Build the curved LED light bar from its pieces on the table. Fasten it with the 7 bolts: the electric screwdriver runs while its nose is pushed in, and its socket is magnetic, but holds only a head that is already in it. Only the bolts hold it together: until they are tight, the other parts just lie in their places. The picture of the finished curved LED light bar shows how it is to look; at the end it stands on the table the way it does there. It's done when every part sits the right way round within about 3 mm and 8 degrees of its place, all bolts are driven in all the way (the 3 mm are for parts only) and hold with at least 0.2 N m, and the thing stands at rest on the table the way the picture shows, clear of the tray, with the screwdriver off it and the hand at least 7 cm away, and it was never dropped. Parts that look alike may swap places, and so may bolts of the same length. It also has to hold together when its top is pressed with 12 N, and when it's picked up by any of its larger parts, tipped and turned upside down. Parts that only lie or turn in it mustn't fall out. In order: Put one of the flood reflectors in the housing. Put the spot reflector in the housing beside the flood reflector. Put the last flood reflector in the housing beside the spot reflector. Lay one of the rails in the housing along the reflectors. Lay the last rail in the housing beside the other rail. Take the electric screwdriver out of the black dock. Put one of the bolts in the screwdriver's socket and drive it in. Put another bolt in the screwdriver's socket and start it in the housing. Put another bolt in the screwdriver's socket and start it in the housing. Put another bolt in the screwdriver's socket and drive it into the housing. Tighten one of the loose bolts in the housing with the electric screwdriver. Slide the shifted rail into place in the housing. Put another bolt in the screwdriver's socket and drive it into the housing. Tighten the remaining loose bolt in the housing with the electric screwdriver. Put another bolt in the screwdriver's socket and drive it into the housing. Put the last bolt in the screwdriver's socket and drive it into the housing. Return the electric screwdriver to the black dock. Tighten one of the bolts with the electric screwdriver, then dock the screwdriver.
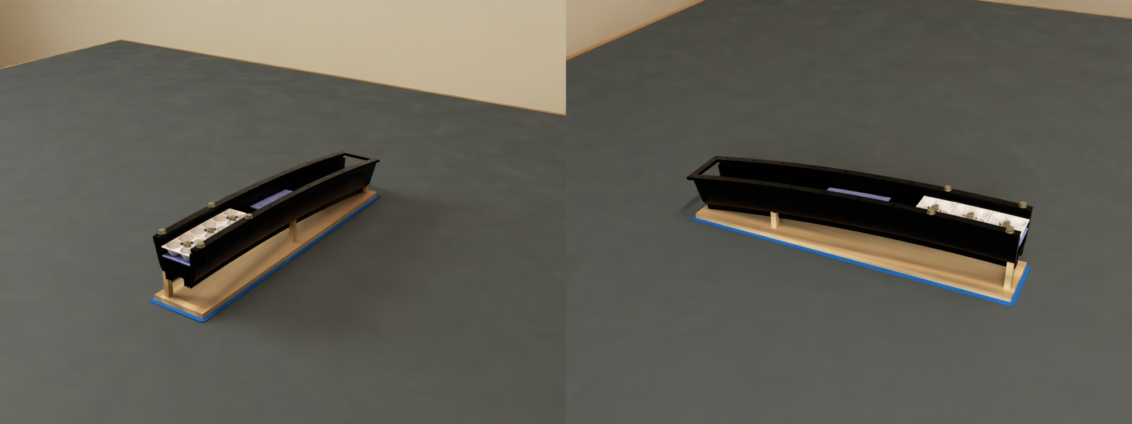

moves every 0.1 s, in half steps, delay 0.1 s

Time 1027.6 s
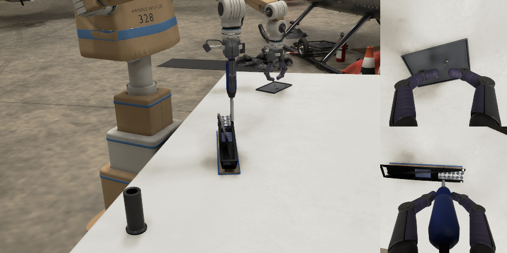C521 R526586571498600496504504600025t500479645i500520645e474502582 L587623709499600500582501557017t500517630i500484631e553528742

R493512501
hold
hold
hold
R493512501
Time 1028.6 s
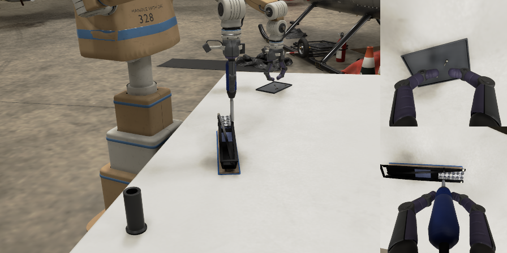C521 R526586571498600497504504600025t500479645i500520645e474502581 L587623709499600500582501557017t500517630i500484631e553528742

hold
hold
R493512501
hold
hold
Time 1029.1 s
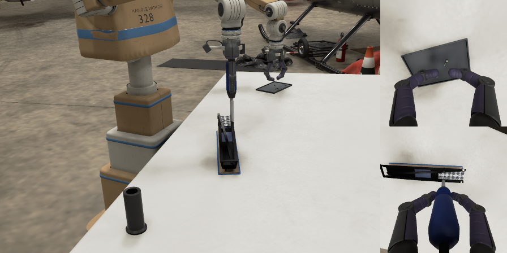C521 R526586571498600497504504600025t500479645i500520645e474502581 L587623709499600500582501557017t500517630i500484631e553528742

R492512503
hold
hold
Re518560513
hold
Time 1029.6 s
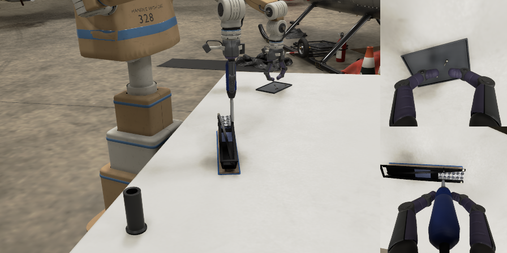C521 R527586571499600496504504600025t500479645i500520645e474502581 L587623709499600500582501557017t500517630i500484631e553528742

hold
R488512501501500503500t500528487i500461479
hold
hold
hold
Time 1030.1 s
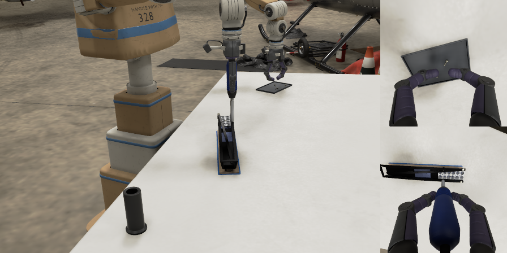C521 R527586571498600497505503600025t500479645i500520645e476508583 L587623709499600500582501557017t500517630i500484631e553527742

hold
hold
hold
hold
hold
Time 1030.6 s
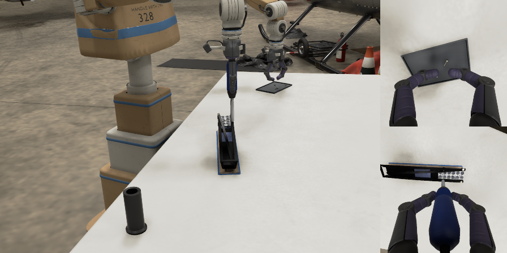C521 R527586571498600497505503600025t500479645i500520645e476508583 L587623709499600500582501557017t500517630i500484631e553527742

hold
hold
hold
hold
hold
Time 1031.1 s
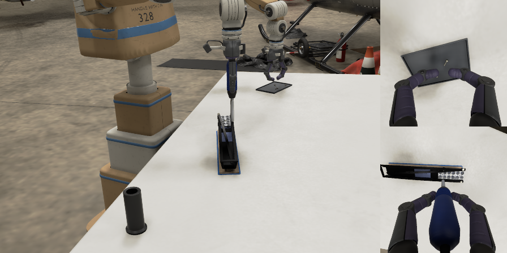C521 R527586571498600497505503600025t500479645i500520645e476508583 L587623709499600500582501557017t500517630i500484631e553527742

hold
hold
hold
hold
hold
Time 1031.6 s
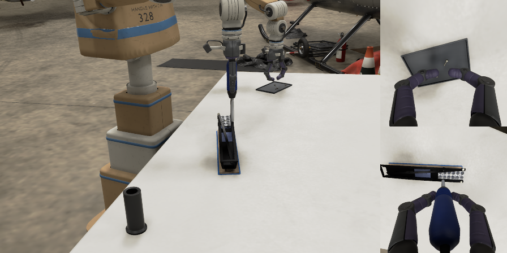C521 R527586571498600497505503600025t500479645i500520645e476508583 L587623709499600500582501557017t500517630i500484631e553527742

hold
hold
hold
hold
hold
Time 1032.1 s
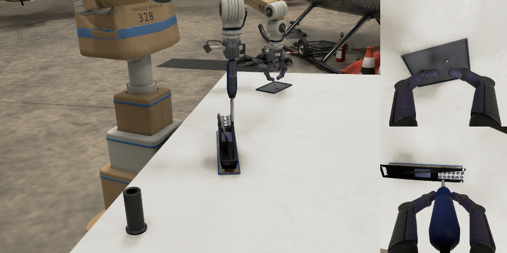C521 R527586571498600497505503600025t500479645i500520645e476508583 L587623709499600500582501557017t500517630i500484631e553527742

hold
hold
hold
hold
hold
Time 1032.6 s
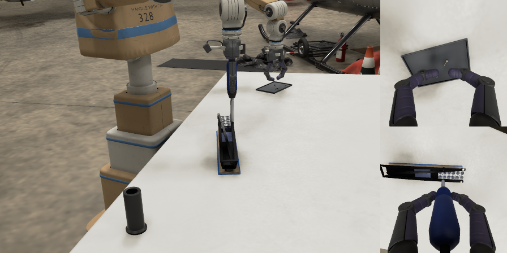C521 R527586571498600497505503600025t500479645i500520645e476508583 L587623709499600500582501557017t500517630i500484631e553527742

hold
hold
hold
hold
hold
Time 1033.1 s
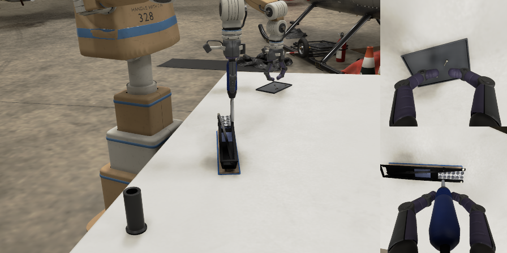C521 R527586571498600497505503600025t500479645i500520645e476508583 L587623709499600500582501557017t500517630i500484631e553527742

hold
hold
hold
hold
hold
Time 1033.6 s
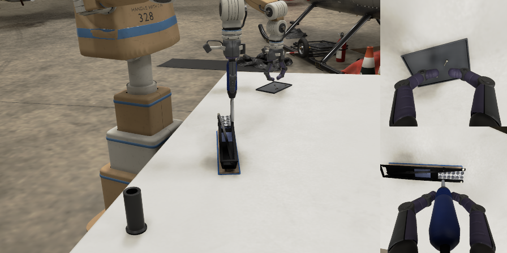C521 R527586571498600497505503600025t500479645i500520645e476508583 L587623709499600500582501557017t500517630i500484631e553527742

hold
hold
hold
hold
hold
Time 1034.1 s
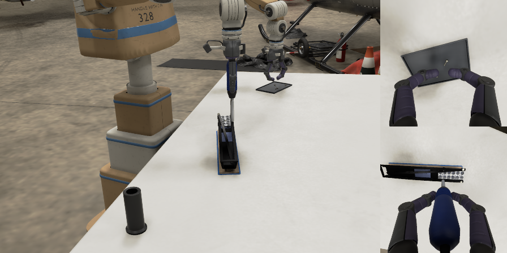C521 R527586571498600497505503600025t500479645i500520645e476508583 L587623709499600500582501557017t500517630i500484631e553527742

hold
hold
hold
hold
hold
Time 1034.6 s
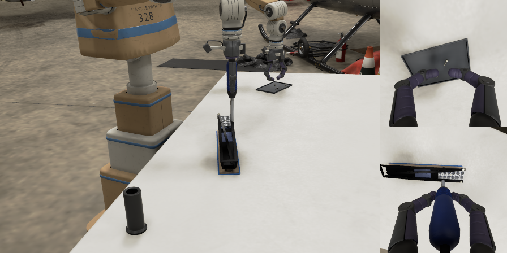C521 R527586571498600497505503600025t500479645i500520645e476508583 L587623709499600500582501557017t500517630i500484631e553527742

hold
hold
hold
hold
hold
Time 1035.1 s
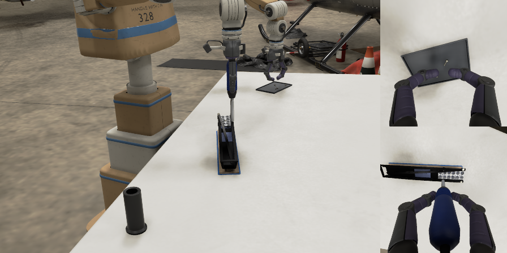C521 R527586571498600497505503600025t500479645i500520645e476508583 L587623709499600500582501557017t500517630i500484631e553527742

hold
hold
hold
hold
hold
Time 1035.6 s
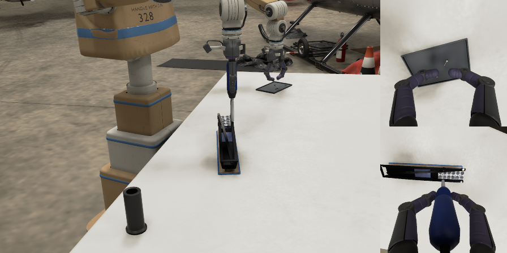C521 R527586571498600497505503600025t500479645i500520645e476508583 L587623709499600500582501557017t500517630i500484631e553527742

hold
hold
hold
hold
hold
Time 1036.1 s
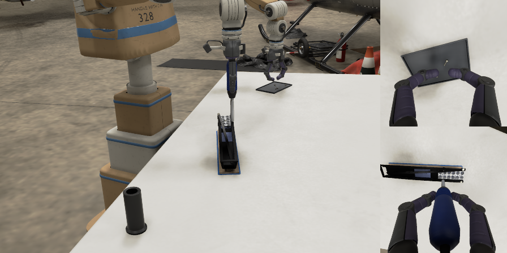C521 R527586571498600497505503600025t500479645i500520645e476508583 L587623709499600500582501557017t500517630i500484631e553527742

hold
hold
hold
hold
hold
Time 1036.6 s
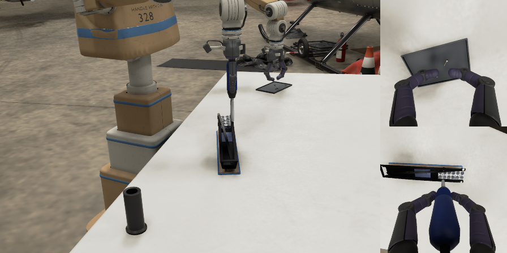C521 R527586571498600497505503600025t500479645i500520645e476508583 L587623709499600500582501557017t500517630i500484631e553527742

hold
hold
hold
hold
hold
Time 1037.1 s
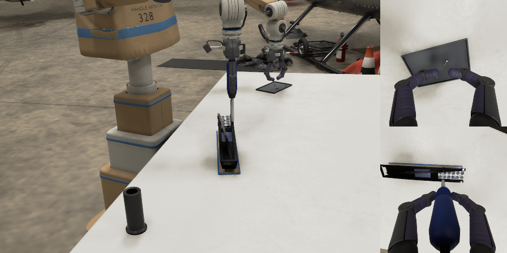C521 R527586571498600497505503600025t500479645i500520645e476508583 L587623709499600500582501557017t500517630i500484631e553527742

hold
hold
hold
hold
hold
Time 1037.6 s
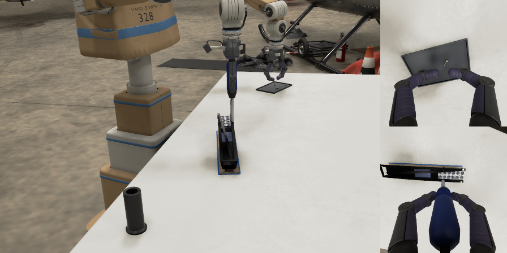C521 R527586571498600497505503600025t500479645i500520645e476508583 L587623709499600500582501557017t500517630i500484631e553527742

hold
hold
hold
hold
hold
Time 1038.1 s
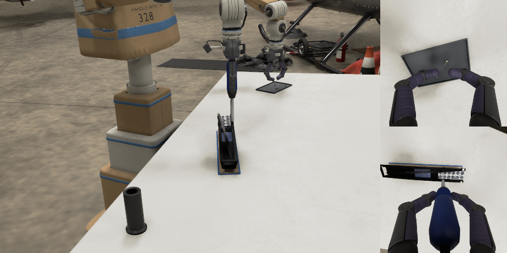C521 R527586571498600497505503600025t500479645i500520645e476508583 L587623709499600500582501557017t500517630i500484631e553527742

hold
hold
hold
hold
hold
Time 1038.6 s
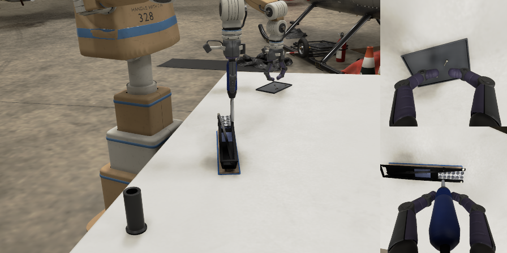C521 R527586571498600497505503600025t500479645i500520645e476508583 L587623709499600500582501557017t500517630i500484631e553527742

hold
hold
hold
hold
hold
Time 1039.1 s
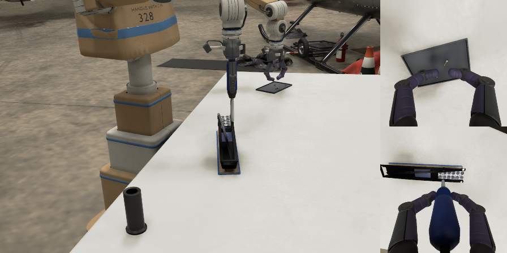C521 R527586571498600497505503600025t500479645i500520645e476508583 L587623709499600500582501557017t500517630i500484631e553527742

hold
hold
hold
hold
hold
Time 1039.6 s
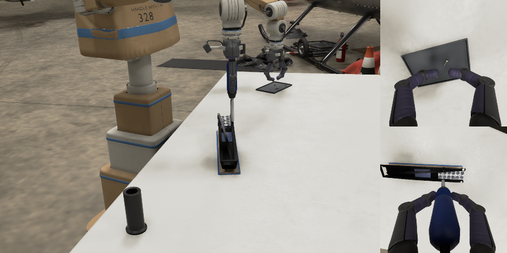C521 R527586571498600497505503600025t500479645i500520645e476508583 L587623709499600500582501557017t500517630i500484631e553527742

hold
hold
hold
hold
Rt500522491i500468485
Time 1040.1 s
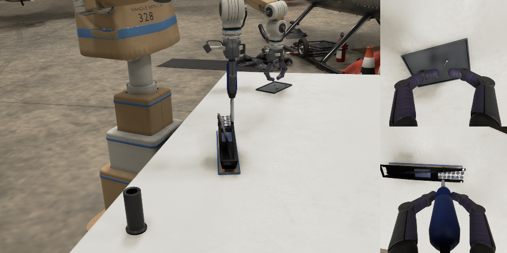C521 R527586571498600497505503600025t500479645i500520645e476508583 L587623709499600500582501557017t500517630i500484631e553527742

Rt500517494i500475490
Rt500513496i500480493
Rt500511497i500483495
Rt500515495i500478492
Rt500516494i500477491
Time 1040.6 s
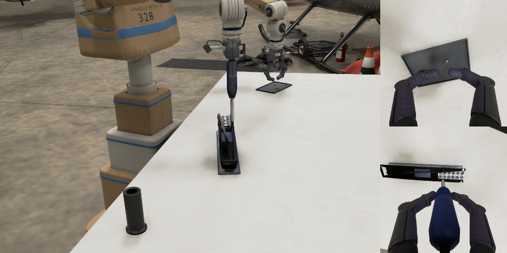C521 R527586571498600497505503600026t500478645i500521646e476508583 L587623709499600500582501557017t500517630i500484631e553527742

R489510500
R488508501i500476491
R488500501e500496500
R490494502
R492486503
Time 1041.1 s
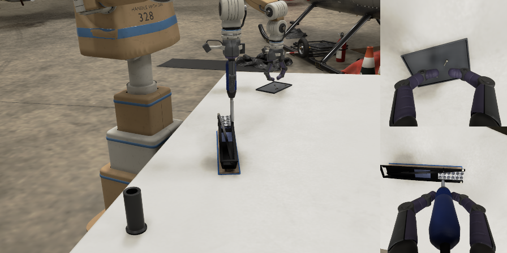C521 R526585571498600497505503600026t500478645i500521646e476507582 L587623709499600500582501557017t500517630i500484631e553527742

R492482503
R492474512e499480506
R495470526503500499500
R493480541504500500500e496478505
R493490549504500500500
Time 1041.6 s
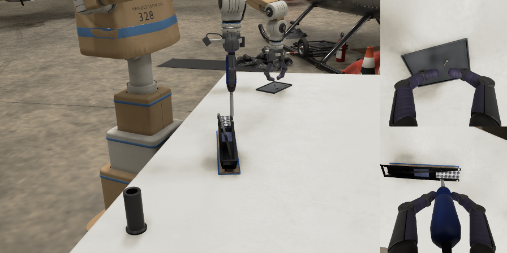C521 R527581574498600498505502600026t500478645i500521646e475503582 L587623709499600500582501557017t500517630i500484631e553527742

R492498551504500500500e498486504
R495498550505500498500
R494504537504500500500e501494507
R494508517
R496506505
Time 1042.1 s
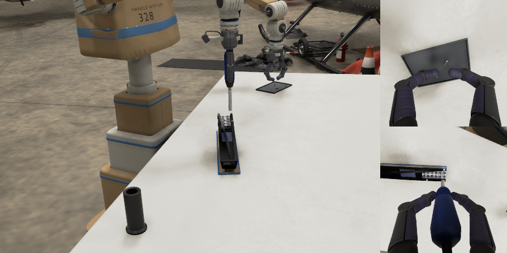C521 R526582586498600501505499600026t500478645i500521646e474499582 L587623709499600500582501557017t500517630i500484631e553527742

R496502500503500499500
hold
hold
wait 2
Rt500516495
hold
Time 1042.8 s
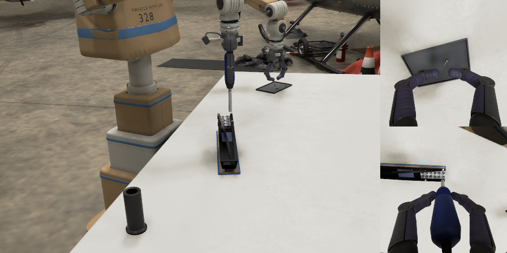C521 R526582586498600502505498600026t500478645i500521646e474499582 L587623709499600500582501557017t500517630i500484631e553527742

Ri500476490
Rt500517494
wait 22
Rt500518493i500474488
R496496498t500527488i500463480
R500496496t500528487i500461478e507496514
Ri500460478
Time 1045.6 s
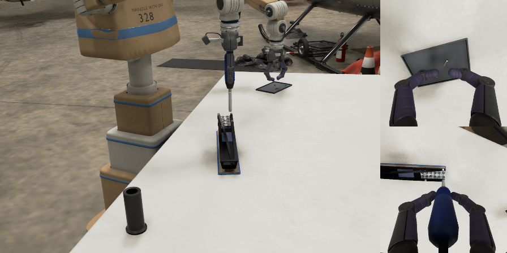C521 R527582586498600502505498600026t500478646i500520646e474500582 L587623709499600500582501557017t500517630i500484631e553527742

Rt500528487
hold
R494498499
R496500500
R496500500
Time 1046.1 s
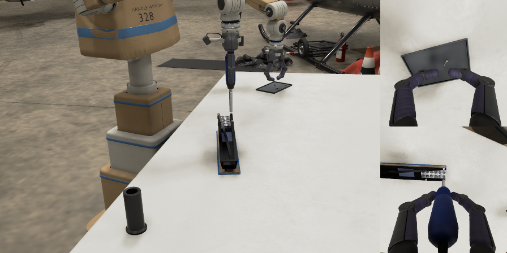C521 R527583585498600502505498600025t500478646i500520646e474499583 L587623709499600500582501557017t500517630i500484631e553527742

R496500500
hold
R496500500
hold
R494500499
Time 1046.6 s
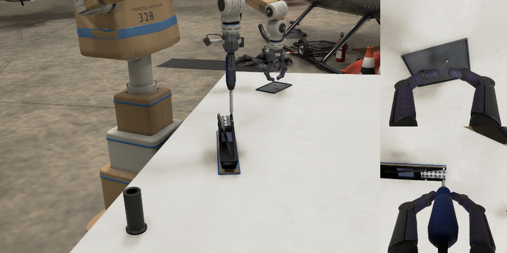C521 R527584585498600502504498600025t500478646i500520646e474499583 L587623709499600500582501557017t500517630i500484631e553527742

R494500499
R496496500
R496496500
hold
hold
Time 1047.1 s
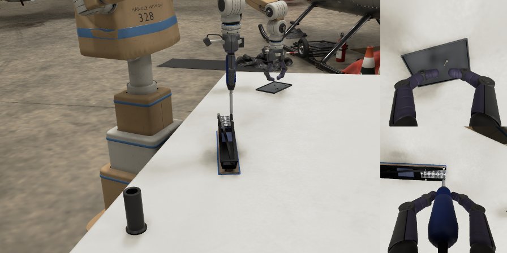C521 R527584585498600502504498600025t500479646i500520646e475499583 L587623709499600500582501557017t500517630i500484631e553527742

hold
hold
hold
hold
hold
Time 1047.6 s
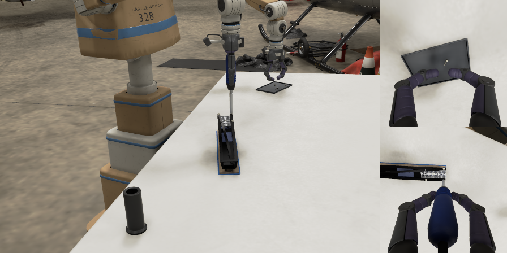C521 R527584585498600502505498600025t500479646i500520646e475499583 L587623709499600500582501557017t500517630i500484631e553527742

hold
hold
hold
hold
hold
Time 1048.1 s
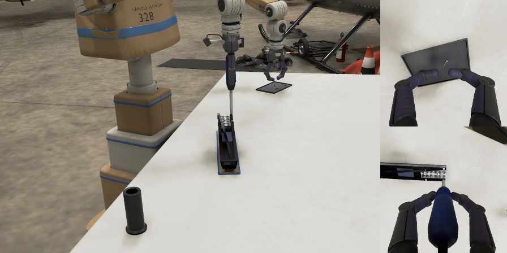C521 R527584585498600502505498600025t500479646i500520646e475499583 L587623709499600500582501557017t500517630i500484631e553527742

hold
hold
hold
hold
hold
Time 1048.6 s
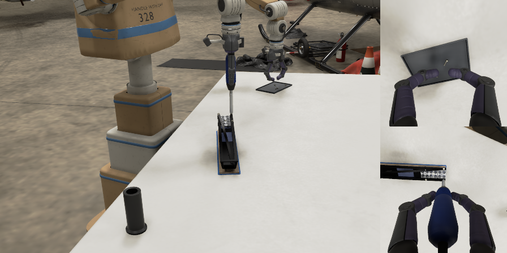C521 R527584585498600502505498600025t500479646i500520646e475499583 L587623709499600500582501557017t500517630i500484631e553527742

Rt500528486
hold
hold
Rt500528487
hold
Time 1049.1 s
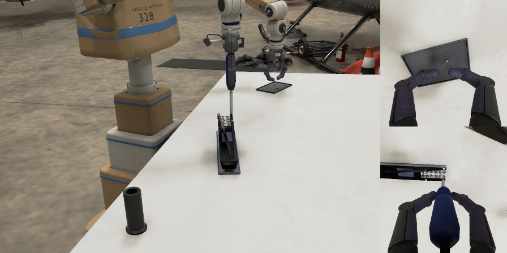C521 R527584585498600502505498600025t500479646i500521646e475499583 L587623709499600500582501557017t500517630i500484631e553527742

hold
hold
hold
hold
hold
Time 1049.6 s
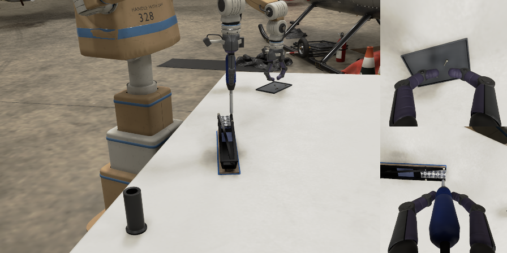C521 R527584585498600502505498600025t500479646i500521646e475499583 L587623709499600500582501557017t500517630i500484631e553527742

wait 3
R494496499
R494492499
R494490499
R494492499i500460477
R495494498
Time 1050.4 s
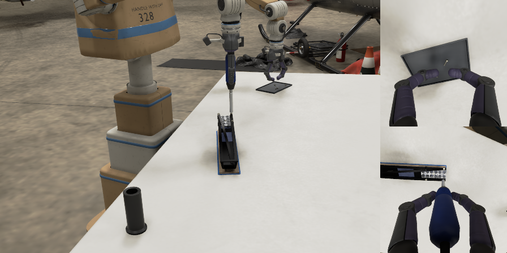C521 R527583585498600502505498600025t500479646i500521646e474499583 L587623709499600500582501557017t500517630i500484631e553527742

R495496498
hold
hold
R495498502
R493500501
hold
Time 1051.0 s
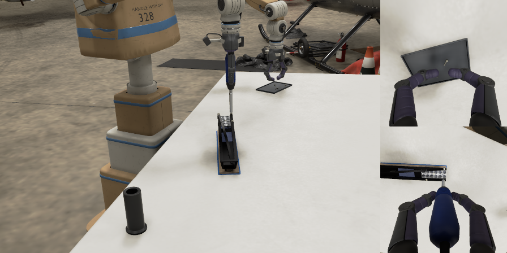C521 R527583585498600502505498600025t500479646i500520646e474499583 L587623709499600500582501557017t500517630i500484631e553527742

R494500499
hold
R496500498
R496500498
R496496500
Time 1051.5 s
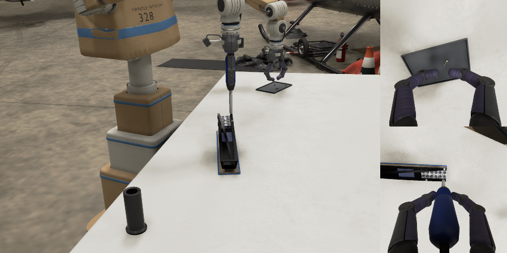C521 R527584585498600502504498600025t500479646i500520646e474499583 L587623709499600500582501557017t500517630i500484631e553527742

hold
hold
hold
hold
R494496499
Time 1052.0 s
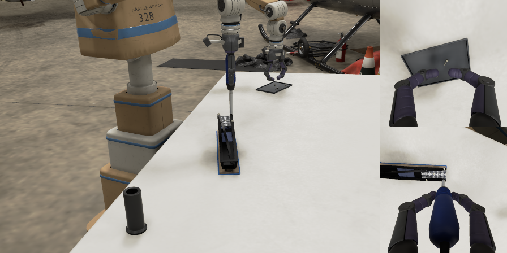C521 R527584585498600502504498600025t500479646i500520646e474499583 L587623709499600500582501557017t500517630i500484631e553527742

hold
hold
hold
hold
hold
